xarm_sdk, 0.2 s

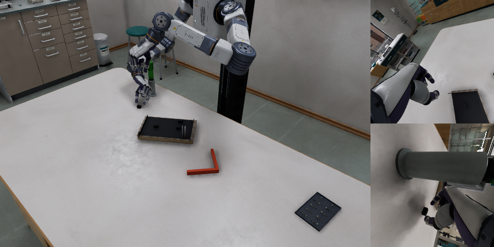R 505 43 30, 54 54 -64, -71 71 0, 20, tips 15 23 125, 15 71 125, 6 44 74, -10 40 66, -21 39 60. L 549 300 340, 0 0 -100, -98 17 0, 11, tips 15 -28 124, 15 -66 125, 6 -44 74, -10 -40 66, -21 -39 60. Base. Camera 809 1374 856, -32 -74 -59, -92 39 0
right.set_servo_cartesian([505.0, 42.7, 30.1, 180.0, 49.9, -135.0])
right.set_gripper_position(176)
right.move_thumb(15.2, 22.6, 124.7)
right.move_index(15.4, 71.1, 125.3)
right.move_middle(6.3, 43.8, 74.1)
right.move_ring(-9.7, 40.0, 66.3)
right.move_little(-21.2, 39.2, 59.9)
left.set_servo_cartesian([549.4, 299.6, 340.2, 179.9, -0.2, -100.0])
left.set_gripper_position(101)
left.move_thumb(14.8, -28.3, 124.2)
left.move_index(15.4, -65.6, 124.9)
left.move_middle(6.5, -43.6, 73.9)
left.move_ring(-9.9, -40.3, 66.2)
left.move_little(-21.3, -38.7, 59.7)
base.move(0.0, 0.0, 0.0)

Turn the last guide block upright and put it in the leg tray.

right.set_servo_cartesian([511.1, 50.0, 20.6, 179.9, 49.9, -135.0])
right.move_thumb(14.8, 22.5, 125.0)
right.move_index(14.8, 71.5, 125.5)
right.move_middle(6.3, 43.9, 73.8)
right.move_ring(-9.7, 40.1, 65.9)
right.move_little(-21.1, 39.2, 59.9)
left.set_servo_cartesian([549.5, 299.7, 340.2, 179.8, -0.3, -100.1])
left.set_gripper_position(99)
left.move_thumb(15.1, -28.9, 124.2)
left.move_index(15.4, -64.8, 124.8)
left.move_middle(6.4, -43.4, 73.7)
left.move_ring(-9.9, -40.1, 65.5)
left.move_little(-21.1, -38.8, 59.4)
base.move(0.0, 0.1, 0.0)
